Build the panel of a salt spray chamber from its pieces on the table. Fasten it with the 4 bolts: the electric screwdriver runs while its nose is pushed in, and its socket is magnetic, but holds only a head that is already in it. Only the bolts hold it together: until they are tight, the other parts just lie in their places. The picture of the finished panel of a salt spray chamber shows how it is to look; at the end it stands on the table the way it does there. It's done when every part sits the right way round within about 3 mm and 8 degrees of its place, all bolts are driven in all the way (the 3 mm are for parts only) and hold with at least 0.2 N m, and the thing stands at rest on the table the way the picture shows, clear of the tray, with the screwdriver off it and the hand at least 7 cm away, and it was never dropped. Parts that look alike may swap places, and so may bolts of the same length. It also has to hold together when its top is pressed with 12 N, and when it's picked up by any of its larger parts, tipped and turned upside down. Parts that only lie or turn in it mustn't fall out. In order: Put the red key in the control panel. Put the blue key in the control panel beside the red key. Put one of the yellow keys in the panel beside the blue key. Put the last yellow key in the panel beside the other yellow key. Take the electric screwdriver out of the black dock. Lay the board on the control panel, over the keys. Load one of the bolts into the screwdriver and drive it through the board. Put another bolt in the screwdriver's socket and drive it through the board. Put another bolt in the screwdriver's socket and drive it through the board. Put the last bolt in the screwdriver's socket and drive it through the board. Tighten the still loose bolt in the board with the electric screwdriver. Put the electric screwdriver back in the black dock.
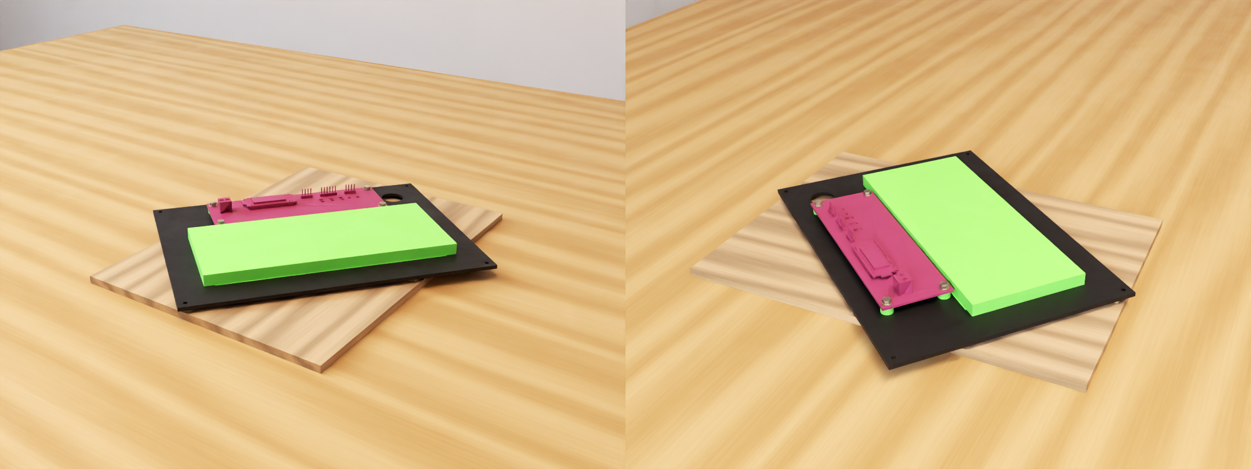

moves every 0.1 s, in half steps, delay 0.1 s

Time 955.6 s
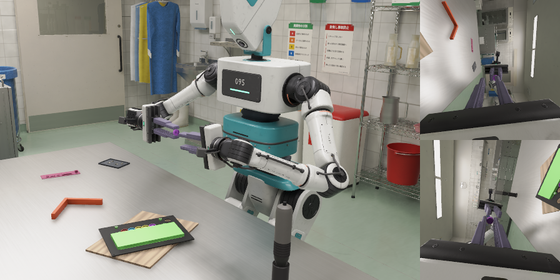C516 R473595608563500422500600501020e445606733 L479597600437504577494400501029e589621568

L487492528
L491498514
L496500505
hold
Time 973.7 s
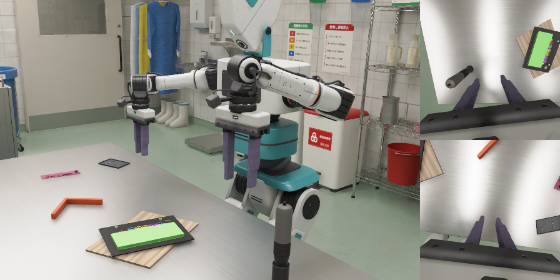C516 R436630661499600500437499578034e433576735 L522597502499600501434499575062e581556542

L564486428498528499500
L562488427498524499500
L556488435498514499500e490478502
L548490444498506499500
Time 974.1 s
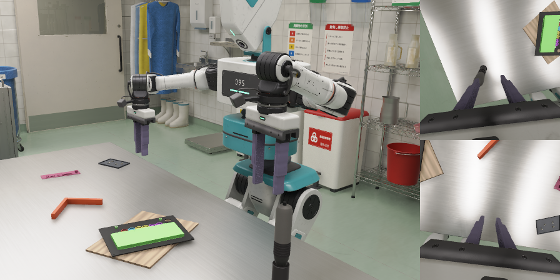C516 R436630661499600500437499578034e433575735 L536595487499600501448498585062e581552542

L534496461
L518504478
L505504491
hold
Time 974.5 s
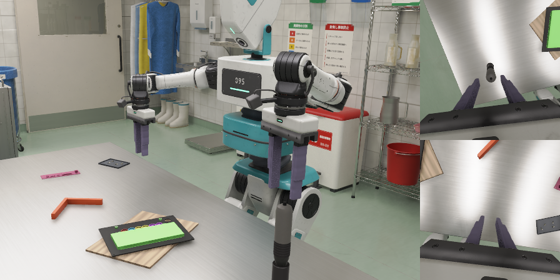C516 R436631661499600500437499578034e434575735 L541594481500600501449499586062e578550543

hold
hold
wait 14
L500502500
L503510503
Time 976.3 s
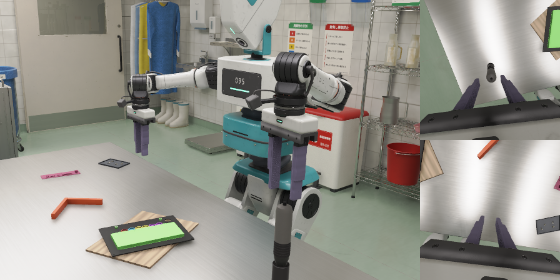C516 R436630661499600500437499578034e434575735 L541595481500600501449500586062e578550542

L505522507
L508538509
L506552508
L505564504
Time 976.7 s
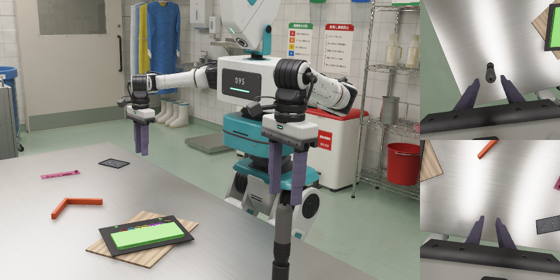C516 R436630661499600500437499578034e434575735 L542601483500600500449500586062e585556542

L500570500
L498572499
L498570499
L500562500
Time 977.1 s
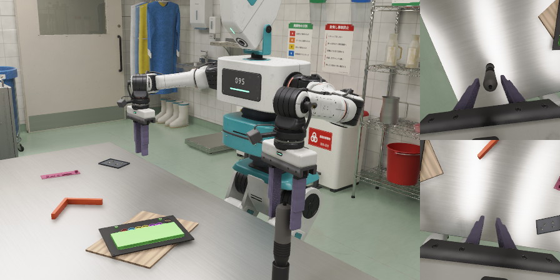C516 R436630661499600500437499578034e434575735 L542617483500600501448500586062e588563542

L502550501e512512502
L502534501
L500520500
hold
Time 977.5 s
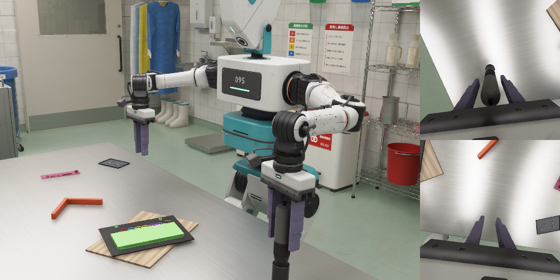C516 R436630661499600500437499578034e434574735 L543626483500600501449500586062e589565542

hold
L499498502499500502460
L500498500500500500460
L500500500500500500460
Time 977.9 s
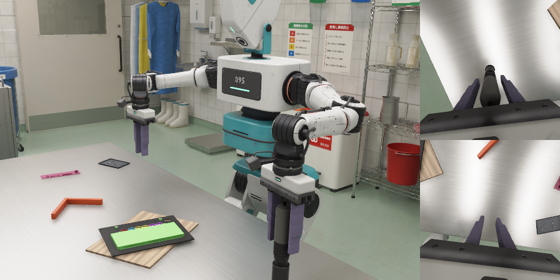C516 R436631661499600500437499578034e434574735 L542627483500600500449500586058e589565542

L500500500500500500460
L500500500500500500490
L500500500500500500490
L500500500500500500490
hold
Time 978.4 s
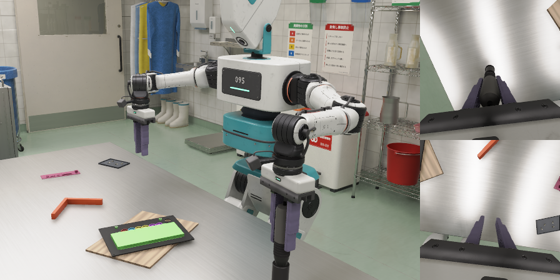C516 R436630661499600500437499578034e434574735 L542627483500600501449499586038e589565542

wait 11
L498496499
L498490499
L500482500
L500472500
L501462498
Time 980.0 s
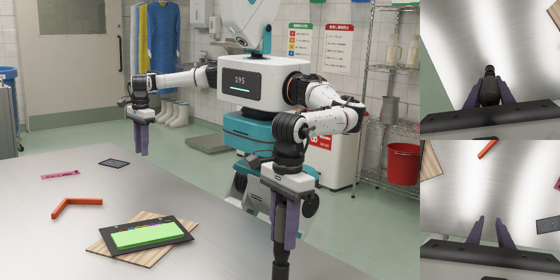C516 R436631661499600500437499578034e434574735 L542625483500600501449499586038e589564542

L498442499
L497422497
L498408499
L499402502
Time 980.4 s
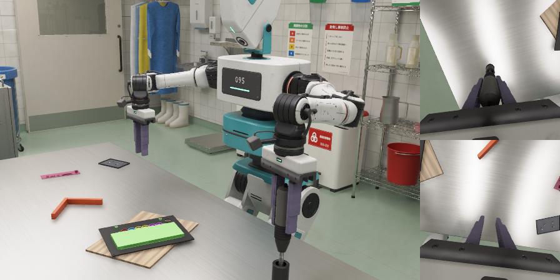C516 R436630661499600500437499578034e434574735 L542611482500600501449499586038e586558542

L497406516
L492414535
L481444562e532488502
Re500500500 L472478585
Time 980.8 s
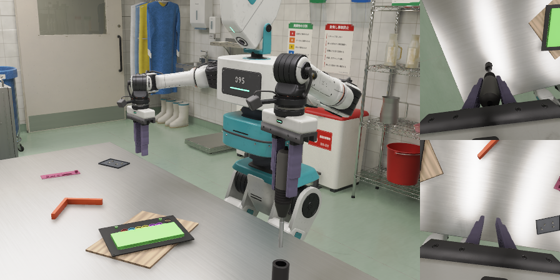C516 R436631661499600500437499578034e434573735 L541592488500600500448500586038e587552542

L471500595e546510504
Re500506500 L473508597e542500506
L470508600
L470512600
